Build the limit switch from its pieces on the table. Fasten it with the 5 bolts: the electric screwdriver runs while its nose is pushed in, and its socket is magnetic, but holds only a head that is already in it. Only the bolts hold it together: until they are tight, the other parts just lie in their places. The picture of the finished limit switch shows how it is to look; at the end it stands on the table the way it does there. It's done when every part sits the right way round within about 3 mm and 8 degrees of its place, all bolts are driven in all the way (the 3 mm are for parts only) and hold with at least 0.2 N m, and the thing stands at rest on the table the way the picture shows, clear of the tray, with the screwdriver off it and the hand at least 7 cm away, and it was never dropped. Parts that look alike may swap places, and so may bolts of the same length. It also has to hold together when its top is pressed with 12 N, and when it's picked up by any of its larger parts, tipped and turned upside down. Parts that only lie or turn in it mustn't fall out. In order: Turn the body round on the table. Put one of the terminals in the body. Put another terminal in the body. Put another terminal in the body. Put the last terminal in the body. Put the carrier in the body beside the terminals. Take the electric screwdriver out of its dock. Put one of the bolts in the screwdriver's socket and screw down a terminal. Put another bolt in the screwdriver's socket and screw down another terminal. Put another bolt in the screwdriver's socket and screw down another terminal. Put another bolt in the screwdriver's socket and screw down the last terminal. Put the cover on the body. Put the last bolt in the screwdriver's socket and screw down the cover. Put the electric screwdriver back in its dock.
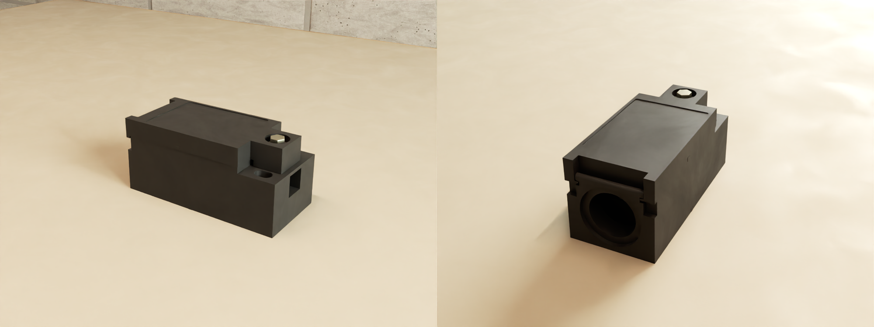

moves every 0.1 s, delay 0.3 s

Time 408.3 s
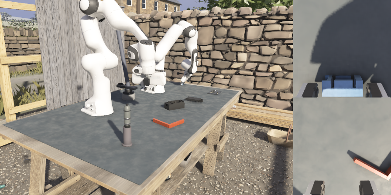C515 R504578572509597524595499469040e420459613 L595621827461590518542500591055e583483756

L500500500500500500495
hold
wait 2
L500500500500500500495
hold
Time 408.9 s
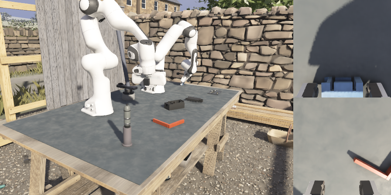C515 R504578572509597524595499469040e420459613 L594621827461590518542500591055e583483756

L500500500500500500495
hold
L500500500500500500495
hold
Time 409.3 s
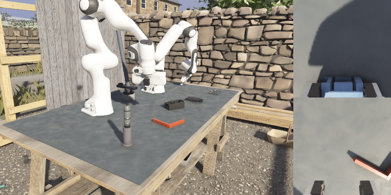C515 R504578572509597524595499469040e420459613 L594621827461590518542500591043e583483756

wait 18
R501500500500500500493 L500499500
R504499501 L499496499
R507499503502501499500 L499491496
R511499504504501499494 L498483490
R514499504506502499500 L498476481500500501500
R516499505508503498500 L499471471499499502500e471476479
